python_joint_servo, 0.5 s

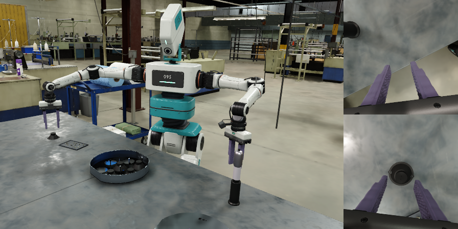R joints 100 82 -119 56 -78 75 -72, 360 -702 838, 0 0 -100, -69 72 -1, 60. L joints 95 65 -107 78 -85 79 -30, 490 472 858, 1 1 -100, -67 -74 -1, 45. Torso joints 344. Base. Camera 1693 587 1409, -91 -32 -27, -34 94 3
right.servo_j([1.744, 1.433, -2.073, 0.976, -1.360, 1.309, -1.256])
right.gripper.move(0.060)
left.servo_j([1.662, 1.142, -1.868, 1.365, -1.490, 1.371, -0.519])
left.gripper.move(0.045)
torso.move(0.344)
base.move(0.000, 0.000, 0.000)

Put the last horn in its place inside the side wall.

right.servo_j([1.637, 1.398, -2.092, 0.934, -1.276, 1.212, -1.285])
